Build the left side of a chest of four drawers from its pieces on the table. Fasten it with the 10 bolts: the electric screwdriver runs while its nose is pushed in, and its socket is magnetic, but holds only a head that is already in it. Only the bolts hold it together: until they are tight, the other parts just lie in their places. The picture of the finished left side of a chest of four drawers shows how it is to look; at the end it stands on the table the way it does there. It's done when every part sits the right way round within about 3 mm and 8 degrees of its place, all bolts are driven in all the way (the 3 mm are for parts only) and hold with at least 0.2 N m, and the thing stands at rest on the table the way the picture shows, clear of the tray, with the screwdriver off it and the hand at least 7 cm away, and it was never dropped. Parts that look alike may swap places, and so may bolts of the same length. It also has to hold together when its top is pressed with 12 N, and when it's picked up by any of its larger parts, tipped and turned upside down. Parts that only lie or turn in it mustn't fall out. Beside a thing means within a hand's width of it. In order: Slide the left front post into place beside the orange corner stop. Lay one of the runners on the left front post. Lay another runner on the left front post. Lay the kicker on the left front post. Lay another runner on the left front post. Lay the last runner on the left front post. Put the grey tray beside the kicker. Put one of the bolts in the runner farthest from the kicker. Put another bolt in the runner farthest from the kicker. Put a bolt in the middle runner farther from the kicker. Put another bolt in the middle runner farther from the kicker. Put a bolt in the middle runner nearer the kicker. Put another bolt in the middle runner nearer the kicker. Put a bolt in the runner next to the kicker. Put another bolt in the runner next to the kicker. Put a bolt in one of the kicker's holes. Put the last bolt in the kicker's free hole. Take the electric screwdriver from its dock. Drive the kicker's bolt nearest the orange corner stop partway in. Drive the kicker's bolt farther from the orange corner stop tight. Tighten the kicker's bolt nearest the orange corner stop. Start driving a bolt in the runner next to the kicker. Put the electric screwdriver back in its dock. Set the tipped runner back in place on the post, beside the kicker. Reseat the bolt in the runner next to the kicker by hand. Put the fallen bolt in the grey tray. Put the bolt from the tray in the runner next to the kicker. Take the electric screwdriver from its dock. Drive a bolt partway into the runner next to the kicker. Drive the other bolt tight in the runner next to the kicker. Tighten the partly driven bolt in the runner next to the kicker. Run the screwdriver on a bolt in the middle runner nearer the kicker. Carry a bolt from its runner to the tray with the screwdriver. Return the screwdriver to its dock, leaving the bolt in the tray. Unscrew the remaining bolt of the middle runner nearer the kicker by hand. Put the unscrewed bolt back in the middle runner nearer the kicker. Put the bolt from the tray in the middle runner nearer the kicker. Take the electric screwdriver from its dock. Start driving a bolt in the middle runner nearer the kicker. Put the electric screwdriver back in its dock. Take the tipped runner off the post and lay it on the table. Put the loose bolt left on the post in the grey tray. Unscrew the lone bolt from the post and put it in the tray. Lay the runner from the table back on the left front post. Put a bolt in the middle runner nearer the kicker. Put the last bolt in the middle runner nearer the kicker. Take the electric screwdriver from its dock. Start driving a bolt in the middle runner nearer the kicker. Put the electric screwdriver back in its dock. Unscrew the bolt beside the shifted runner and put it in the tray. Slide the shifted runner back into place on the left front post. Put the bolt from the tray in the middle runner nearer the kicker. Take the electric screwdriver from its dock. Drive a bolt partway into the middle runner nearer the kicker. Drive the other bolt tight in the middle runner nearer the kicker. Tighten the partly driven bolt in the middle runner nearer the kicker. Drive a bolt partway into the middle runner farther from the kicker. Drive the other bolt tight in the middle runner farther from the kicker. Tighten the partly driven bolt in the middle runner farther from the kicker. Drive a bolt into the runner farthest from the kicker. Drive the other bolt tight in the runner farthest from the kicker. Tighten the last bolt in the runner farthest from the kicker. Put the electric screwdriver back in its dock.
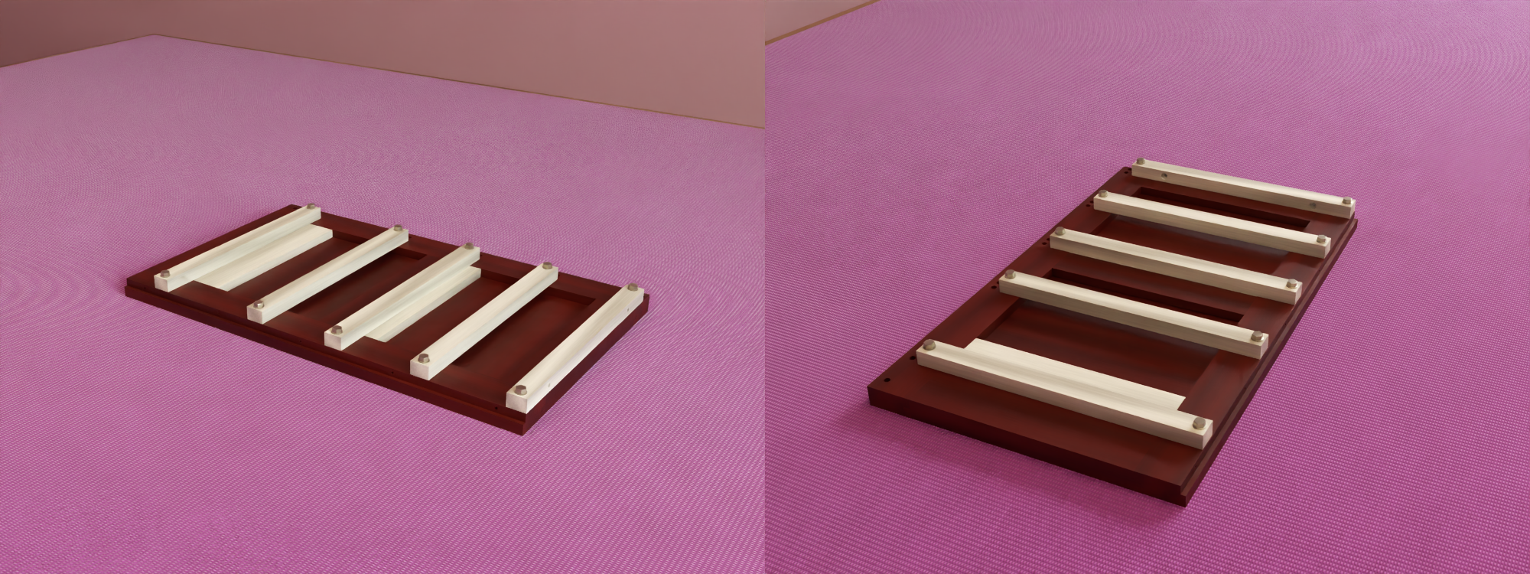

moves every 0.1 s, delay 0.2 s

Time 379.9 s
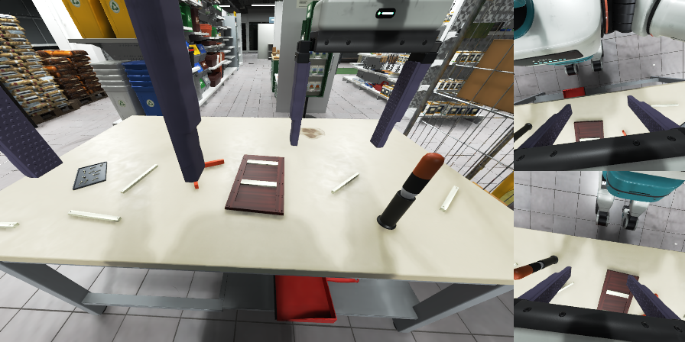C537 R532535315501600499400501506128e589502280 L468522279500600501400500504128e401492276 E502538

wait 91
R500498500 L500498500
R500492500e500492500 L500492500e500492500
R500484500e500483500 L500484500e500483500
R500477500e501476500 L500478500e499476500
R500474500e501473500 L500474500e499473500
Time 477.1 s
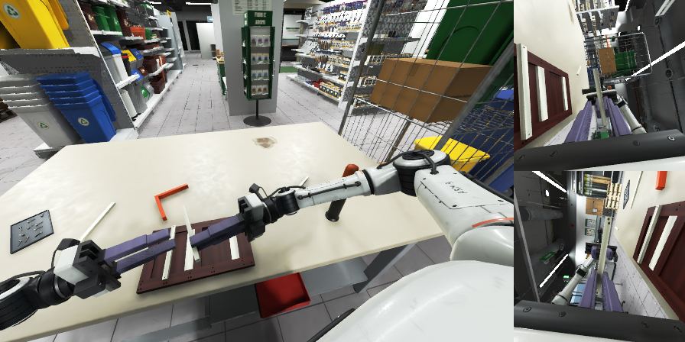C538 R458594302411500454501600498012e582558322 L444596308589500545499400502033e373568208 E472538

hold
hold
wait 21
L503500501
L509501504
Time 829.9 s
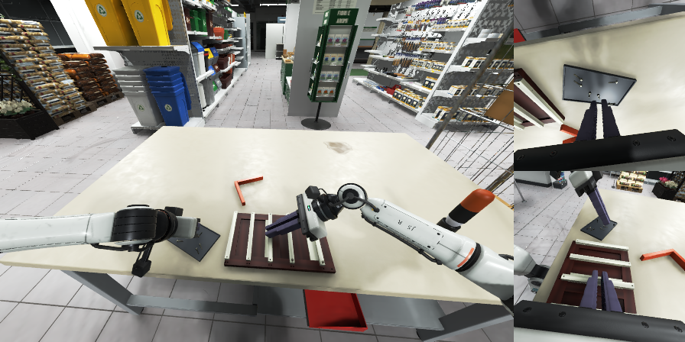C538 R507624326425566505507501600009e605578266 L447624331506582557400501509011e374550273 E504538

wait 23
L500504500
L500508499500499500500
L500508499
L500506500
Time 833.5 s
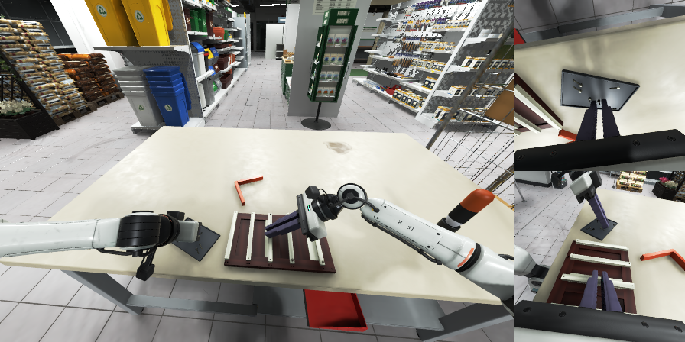C538 R507624326425566505507501600009e605578266 L447628331505582557400501508011e375552274 E504538

hold
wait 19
L499502500
L500495500e499494501
L500487500
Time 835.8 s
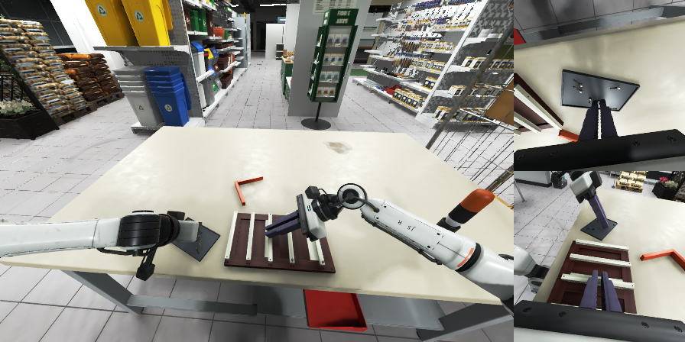C537 R507624326425566505507501600009e605578266 L447628331505582556400501508006e375552274 E504538

L504482499499498498500
L508483497497495495500
L513489494495492492500
L518495492494490489500
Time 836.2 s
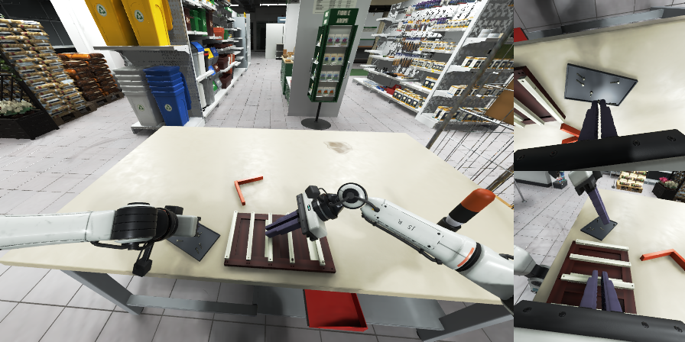C538 R507623326425566505507501600009e605578266 L449622331506583555400504505006e374549274 E504538

L520498492493488488500
L521499492492488488500
L521499492492488488500
L521499491492488488500
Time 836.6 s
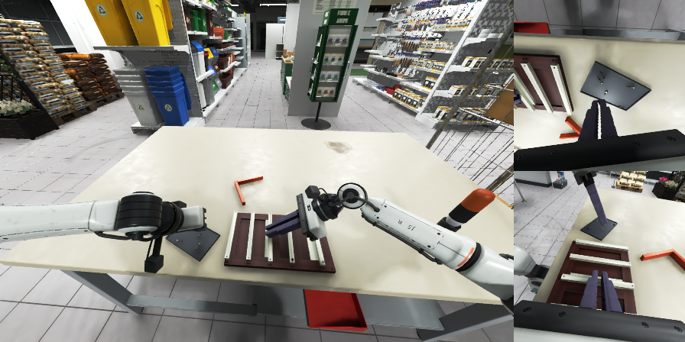C538 R507623326425566505507501600009e605578266 L457619328511587548403519488006e376549276 E504538

L521500491492488488500
L522499491491488489500
L522499491491487489500
L521499491491487490500
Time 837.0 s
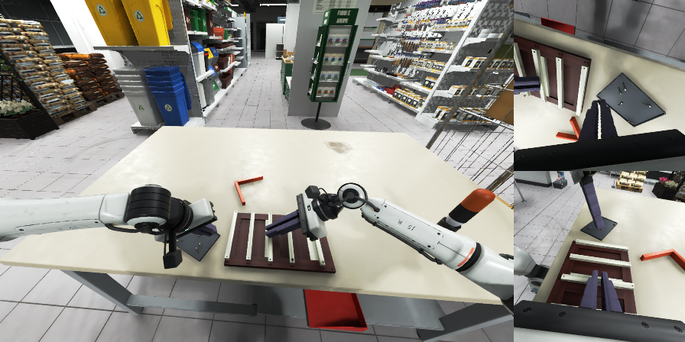C538 R507623326425566505507501600009e605578266 L466618324519590540411533467006e379551280 E504538

L520499491490487490500
L520499492490488491500e509501508
L521499492490488491500
L521499491490487491500
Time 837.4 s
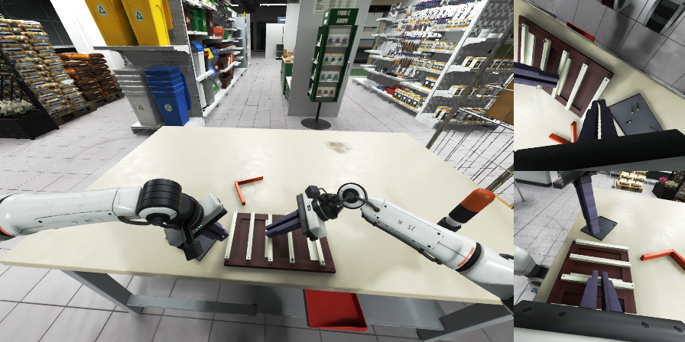C538 R507623326425566505507501600009e605578266 L475617320525592531426539445006e383553283 E504538

L520499491489487491500
L521499492489487492500
L521499492489487493500
L521499491489487493500
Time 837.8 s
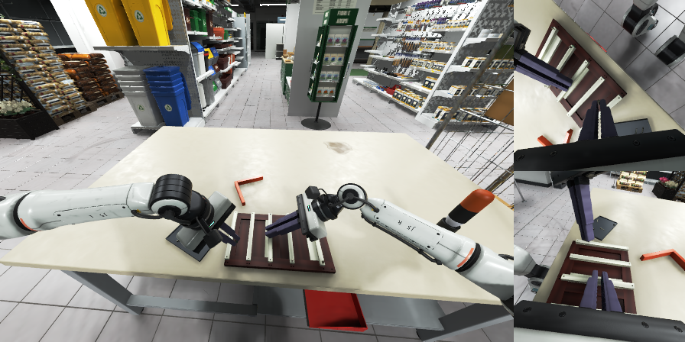C538 R507624326425566505507501600009e605578266 L484617317532592521443536426006e387555286 E504538

L521499491488487493500
L521499491488487493500
L520499491488487494500
L520499491488488495500
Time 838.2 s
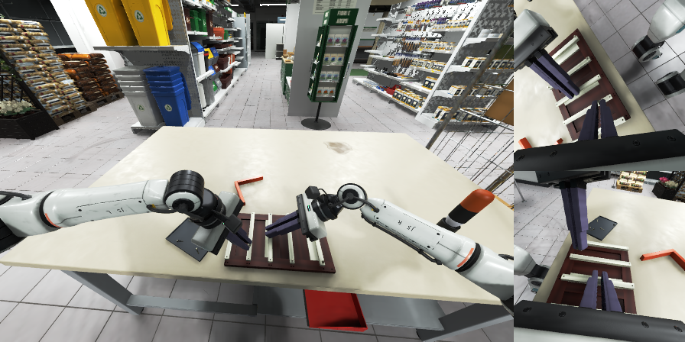C538 R507624326425566505507501600009e605578266 L493616313538592512463527411006e392558289 E504538

L520499491487488495500
L521499491487487495500
L518500492489488496500
L515503494491491496500
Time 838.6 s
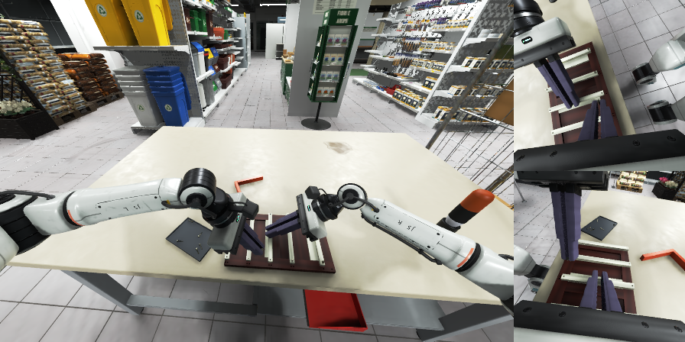C538 R507624326425566505507501600009e605578266 L502615310543590502482510402006e397561292 E504538

L509507497494495497500
L504511498
L501510499500499500500
L500506500
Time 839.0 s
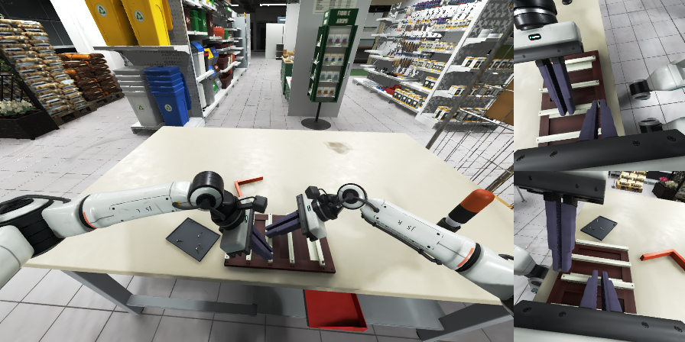C538 R507624326425566505507501600009e605578266 L507617308547588496494499400006e401565292 E504538

hold
L500502501
hold
hold
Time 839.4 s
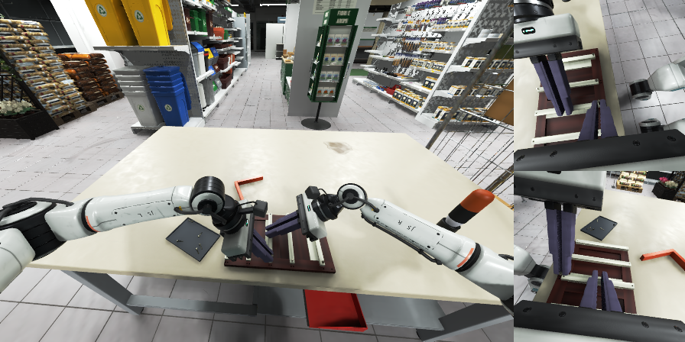C538 R507624326425566505507501600009e605578266 L507620308547588497495499400006e401566292 E504538

L500500500
hold
hold
L500500500
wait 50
L500502501499500500500
L500504501
L500504500
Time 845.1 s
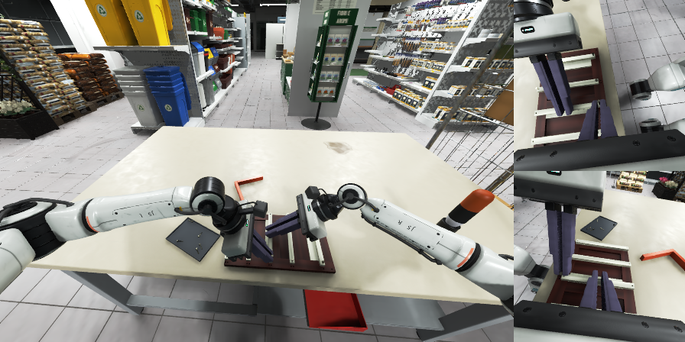C538 R507624326425566505507501600009e605578266 L507620308547588497495499400006e401566292 E504538

L500503500
hold
hold
L500502501
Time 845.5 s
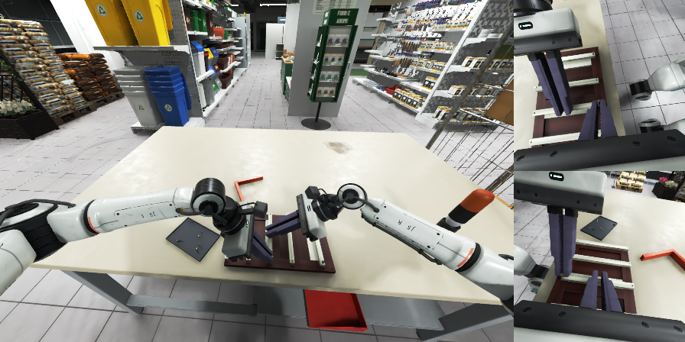C538 R507624326425566505507501600009e605578266 L507621308547588496495499400006e401567292 E504538

hold
L500502500
L500502499
L500502500500500500500
L500502501500500498500
L500502501500500495500
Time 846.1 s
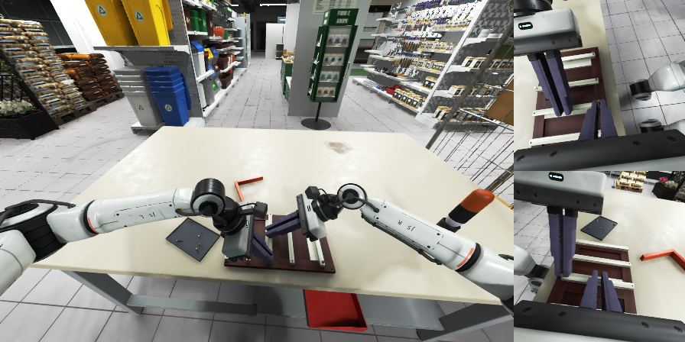C538 R507624326425566505507501600009e605578266 L507621308547588496495499400006e401567292 E504538

L499501500500500491500
L500501500499500488500
L500501500499500487500
L499501500499500486500
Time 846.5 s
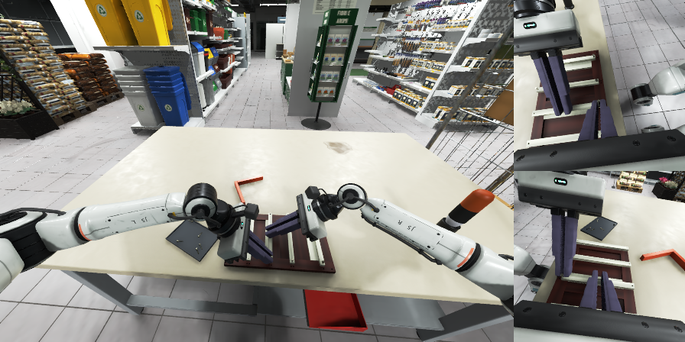C538 R507624326425566505507501600009e605578266 L507622308556583496494499400006e397569289 E504538

L499501500499500486500
L499501501499500490500
L499501501500500494500
Le496499498
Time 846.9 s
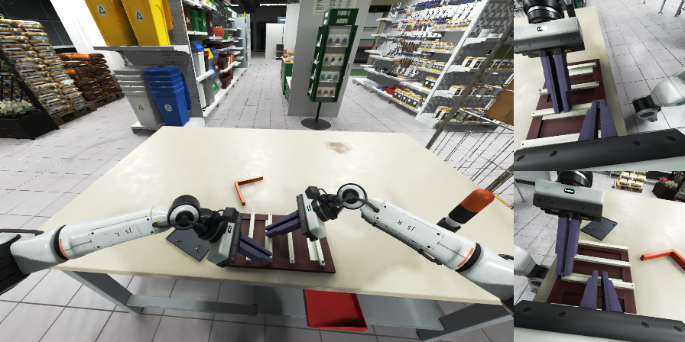C538 R507624326425566505507501600009e605578266 L506622308571570494494498400006e390573281 E504538

hold
hold
hold
hold
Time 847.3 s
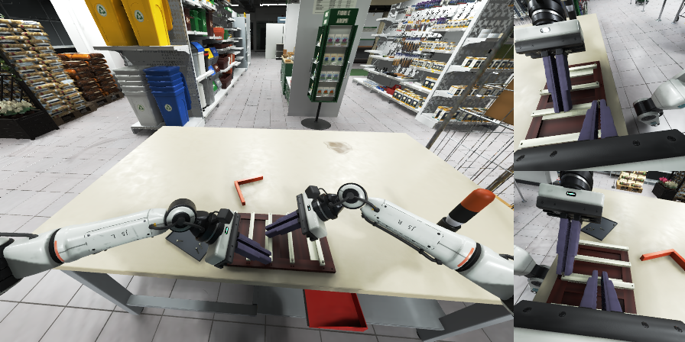C538 R507623326425566505507501600009e605578266 L506622308574567494494498400006e388573279 E504538

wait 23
L500500501500500499514
L500500500500500499505
hold
hold
hold
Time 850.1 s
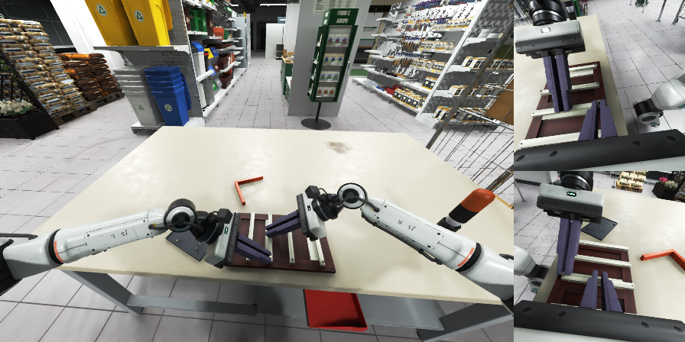C538 R507623326425566505507501600009e605578266 L506622308574567494494498400007e388574279 E504538

hold
L499498500
L495491500500500501500
L491485501502501501500
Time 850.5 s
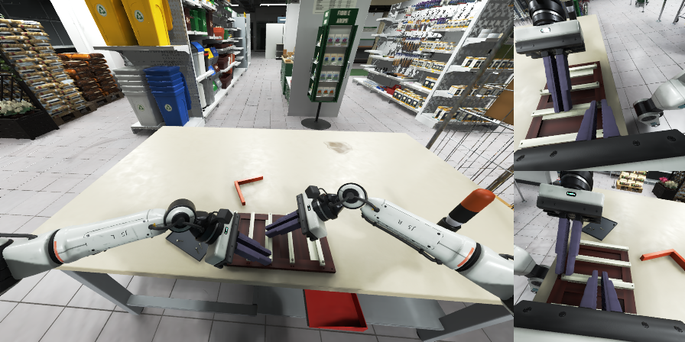C538 R507623326425566505507501600009e605578266 L506622308574567494494498400011e388574279 E504538

L488486503507504502500
L485490505512507504500
L485494507515509505500
L485498507516509505500
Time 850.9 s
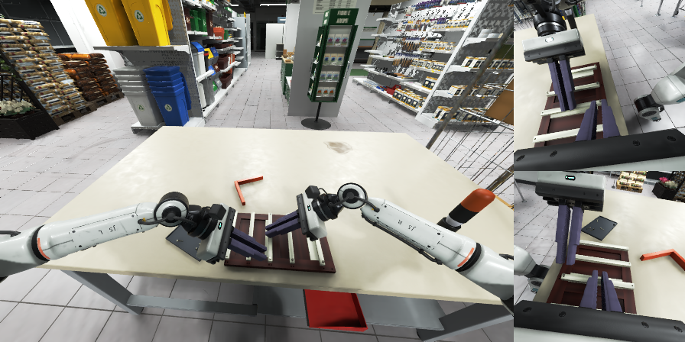C538 R507623326425566505507501600009e605578266 L501616309572569497490506401011e385570278 E504538

L485499507516510505500
L485498507516510505500
L485498508515510505500
L485499507515510506500
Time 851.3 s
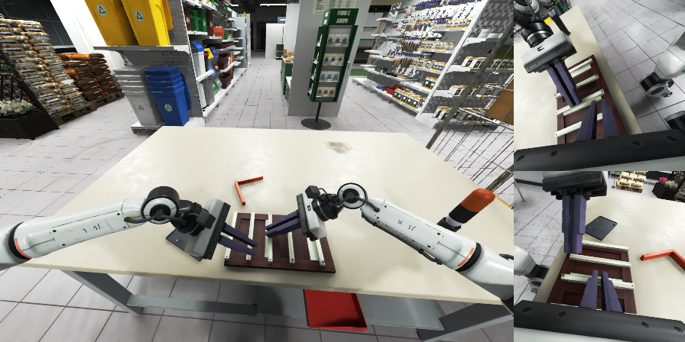C538 R507623326425566505507501600009e605578266 L495615311567574504475528407011e382566277 E504538

L485499507515510507500
L485499507515510507500
L485499507514510507500
L485500506514510507500
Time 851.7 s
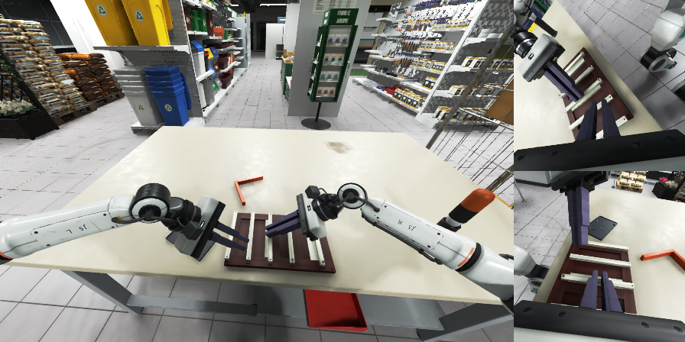C538 R507623326425566505507501600009e605578266 L489614314562578512458545421011e379563275 E504538

L485500506514511508500
L485500507514511508500
L484500507513511509500
L484500506513511509500
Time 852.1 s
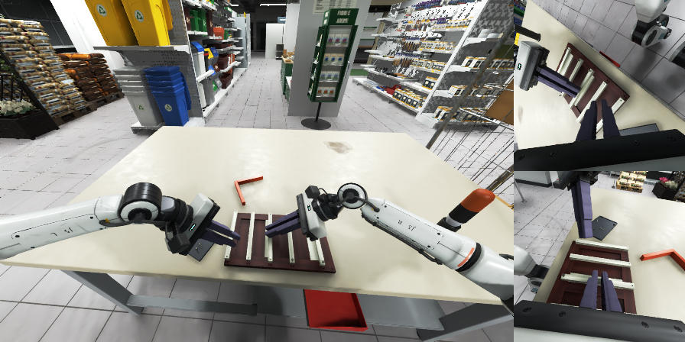C538 R507623326425566505507501600009e605578266 L482614316556581520441555441011e376560273 E504538

L485500507513511509500
L485501507512511509500
L485501507512511510500
L484502507512511510500
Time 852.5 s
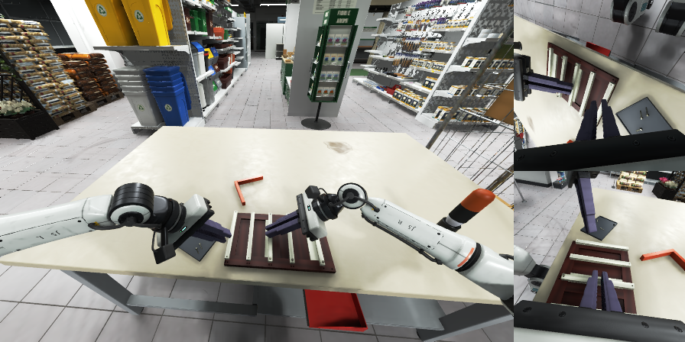C538 R507623326425566505507501600009e605578266 L475614318549583528426556463011e374558270 E504538

L484502507512511511500e496492497
L485501506511512511500
L485501506510512511500
L484502507510511511500
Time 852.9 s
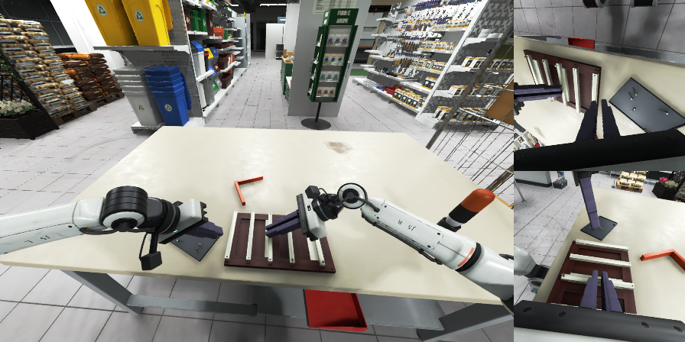C538 R507623326425566505507501600009e605578266 L469616321542584536413548487011e372555269 E504538

L484502507510511512500
L485502507510511512500
L485502507509512512500
L484502507509512513500
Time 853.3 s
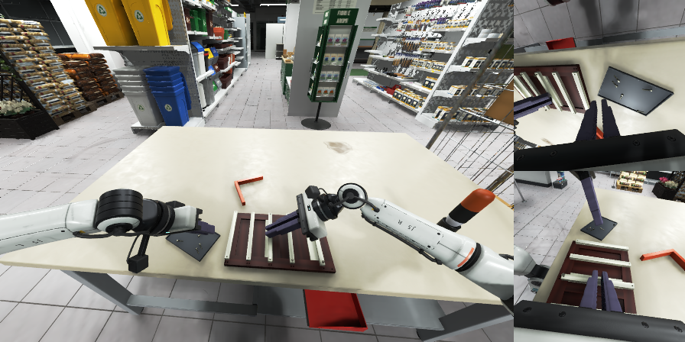C538 R507623326425566505507501600009e605578266 L462617324534584542406533510011e371554267 E504538

L484502507509511513500
L485504506508510512500
L488506505507509510500
L491509503505506507500
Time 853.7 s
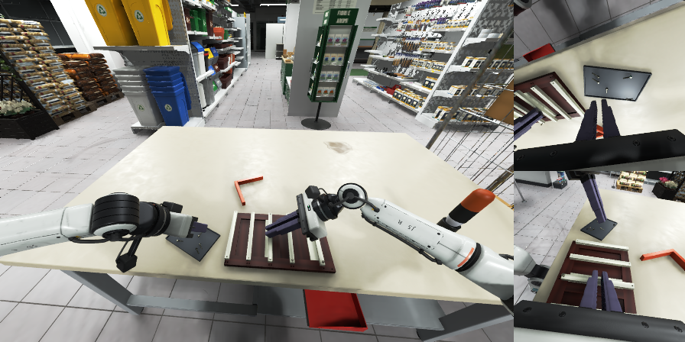C538 R507623326425566505507501600009e605578266 L455618326526583548405512530011e370553266 E504538

L495512502503503504500
L498512501
L500507500
L500502500500500500500
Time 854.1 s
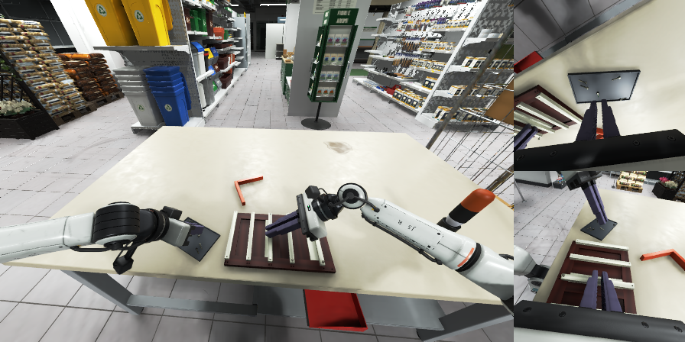C538 R507623326425566505507501600009e605578266 L451622328523582552408501538011e369553265 E504538

hold
hold
hold
hold
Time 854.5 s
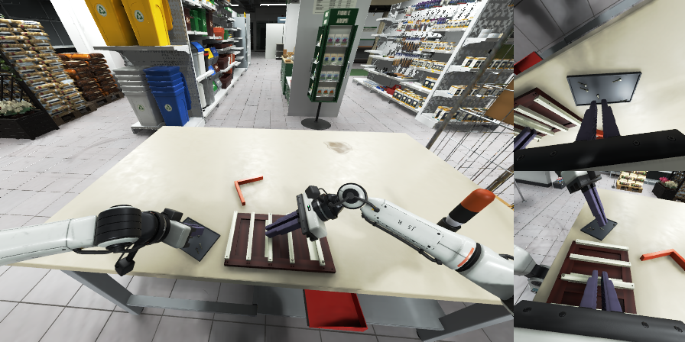C538 R507623326425566505507501600009e605578266 L451623328523582552408501538011e369554265 E504538

hold
hold
hold
hold
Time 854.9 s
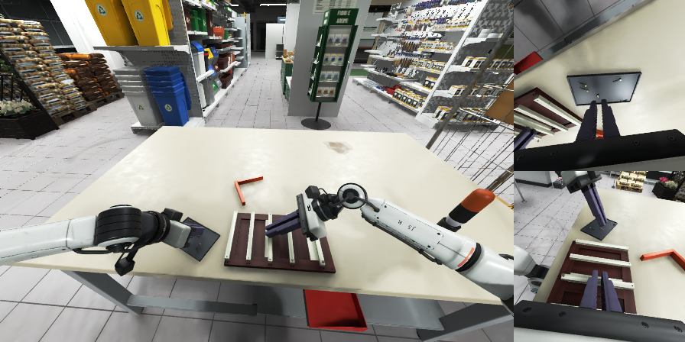C538 R507623326425566505507501600009e605578266 L451623328523582552408501538011e369554265 E504538

hold
hold
hold
hold
hold
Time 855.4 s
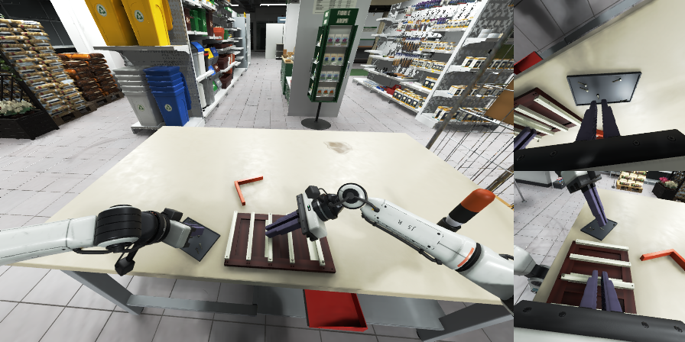C538 R507623326425566505507501600009e605578266 L451623328523582552408501538011e369554265 E504538

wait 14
L500502500
L500507500500501500500
L501510500
L501508500
L500505500
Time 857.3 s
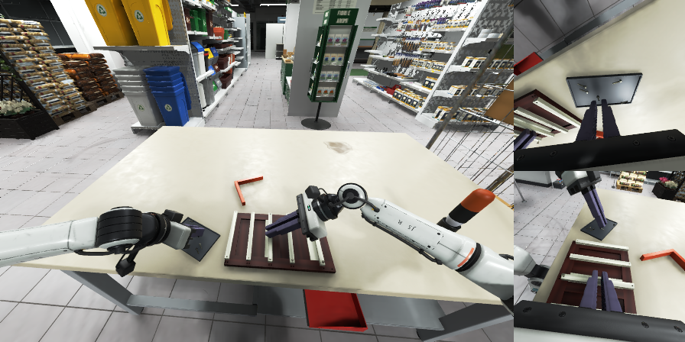C538 R507623326425566505507501600009e605578266 L451625328523582552408501539011e369555265 E504538

L500504500
L500504501
L500503501
L500503500500500500489
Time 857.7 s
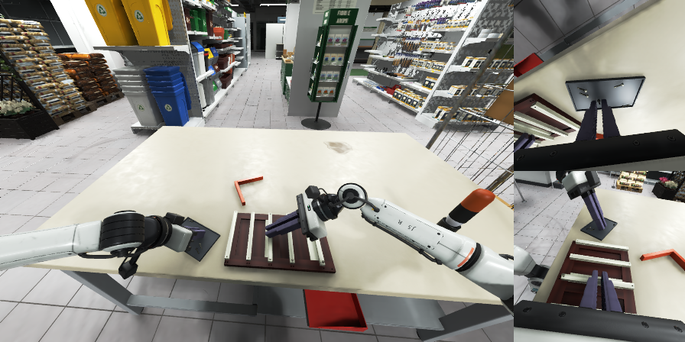C538 R507623326425566505507501600009e605578266 L451627328523582552408501539011e370556265 E504538

hold
hold
hold
hold
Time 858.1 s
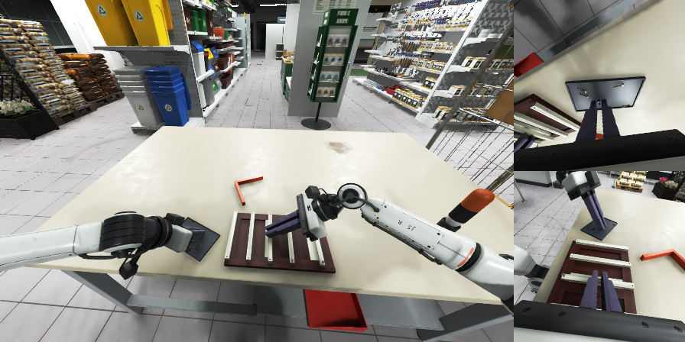C537 R507623326425566505507501600009e605578266 L451628328523582552408501539008e370556265 E504538

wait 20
L500501500
L500494500499500500500
L502485501499499499500
L505481503497497498500
L508485503495495496500
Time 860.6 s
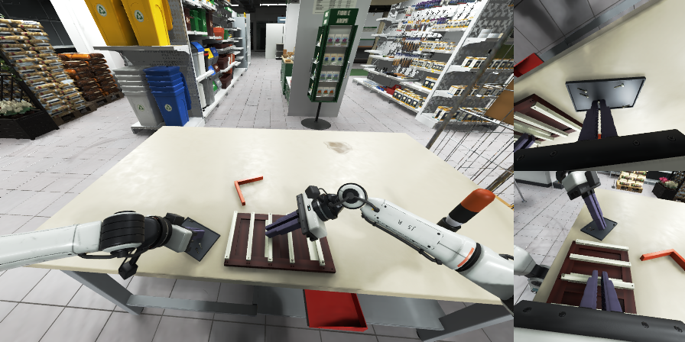C538 R507623326425566505507501600009e605578266 L451627327523582552408502539006e370555265 E504538

L514491505493491493500
L518496506490489491500
L520499506489488491500
L520500506489487491500
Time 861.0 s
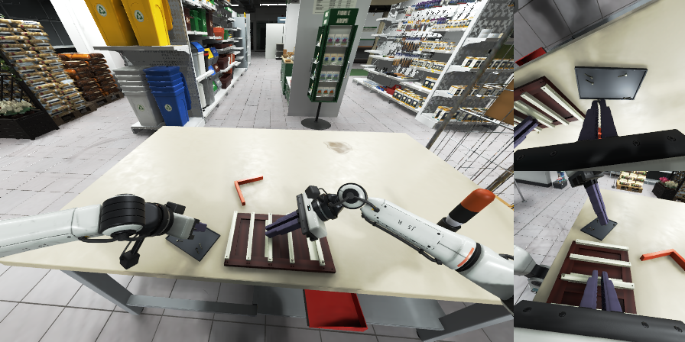C538 R507623326425566505507501600009e605578266 L455620329524584548405510531006e371554268 E504538

L520499506489487491500
L520498506489487491500e514501516
L520498506489487491500
L520499507489487492500
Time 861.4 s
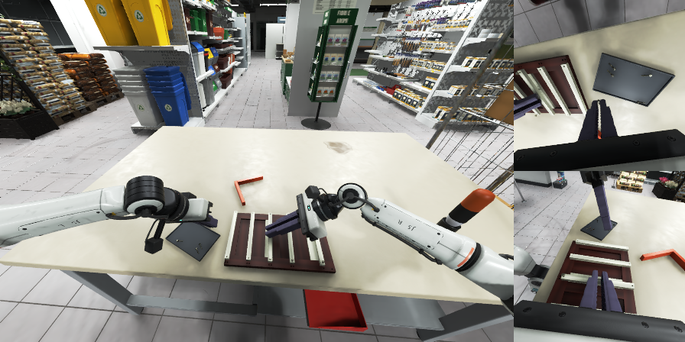C538 R507623326425566505507501600009e605578266 L464619332528588538404526509006e378556276 E504538

L520500506489487493500
L520498506489487493500
L519498506488487493500
L520498507488487494500
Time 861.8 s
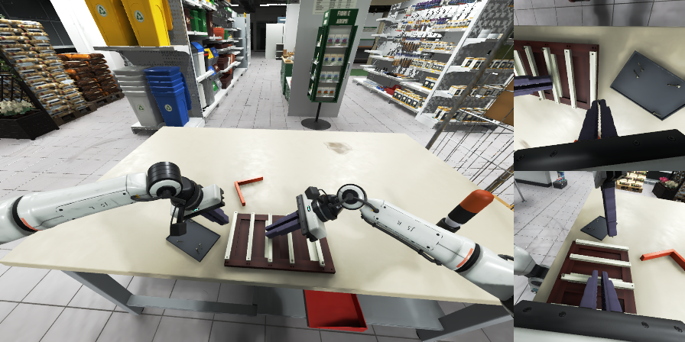C538 R507624326425566505507501600009e605578266 L474619334532590528408537484006e385558283 E504538

L520498507488487494500
L520499506488486495500
L520499506488486495500
L520499506488486496500
